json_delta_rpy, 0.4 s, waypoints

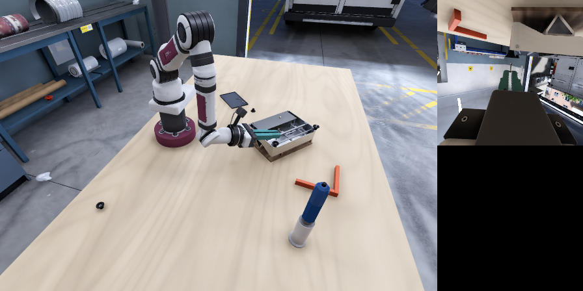R 407 -37 128, 79 58 -22, -59 80 -1, 6. Camera 400 -648 591, -23 71 -66, 95 30 0

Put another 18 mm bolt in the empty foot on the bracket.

{"arm": {"position": {"x": -0.5, "y": 0.7, "z": -4.9}, "rotation": {"roll": 0.0, "pitch": 0.2, "yaw": 0.0}, "grip": 0.06}}
